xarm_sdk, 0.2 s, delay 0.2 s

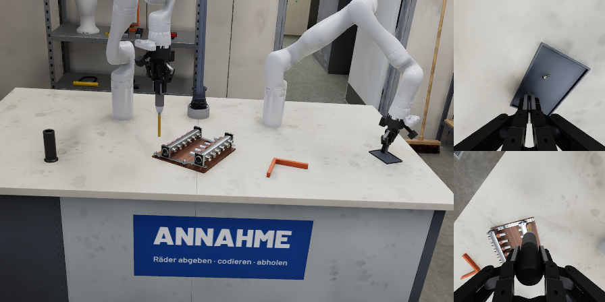R 454 -143 1039, 0 1 -100, -71 -70 0, 31. L 332 753 789, -9 -10 -99, 72 -69 0, 3. Camera 2093 -18 1566, -90 7 -42, 4 100 7
right.set_servo_cartesian([454.5, -142.7, 1038.8, -179.9, 0.4, -45.3])
right.set_gripper_position(312)
left.set_servo_cartesian([331.8, 753.2, 789.3, 179.9, 7.8, 46.4])
left.set_gripper_position(25)

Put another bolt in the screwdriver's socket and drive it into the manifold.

right.set_servo_cartesian([452.0, -131.8, 1039.8, -178.9, 0.3, -43.3])
right.set_gripper_position(6)
left.set_servo_cartesian([332.1, 752.6, 796.4, 179.9, 7.8, 46.4])
left.set_gripper_position(24)
